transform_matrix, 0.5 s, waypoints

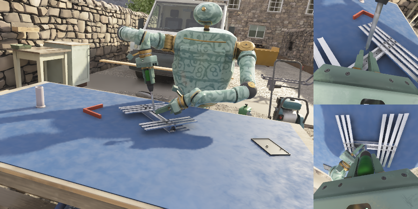R 538 -176 209, -1 25 -97, -43 -88 -22, 34. L 534 -116 60, 6 -86 -50, -100 -7 0, 14. Base. Camera 1591 231 457, -90 -31 -31, -35 93 9
right matrix: 0.905 -0.425 -0.009 0.538 -0.410 -0.877 0.251 -0.176 -0.115 -0.224 -0.968 0.209; gripper: 0.034
left matrix: 0.036 -0.997 0.062 0.534 -0.498 -0.071 -0.864 -0.116 0.867 0.001 -0.499 0.060; gripper: 0.014
base: 0.000 0.000 0.000

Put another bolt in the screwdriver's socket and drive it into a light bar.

right matrix: 0.907 -0.421 0.018 0.484 -0.420 -0.898 0.133 -0.214 -0.040 -0.128 -0.991 0.223; gripper: 0.024
left matrix: -0.155 -0.987 0.051 0.532 -0.646 0.062 -0.760 -0.012 0.747 -0.151 -0.647 0.068; gripper: 0.011
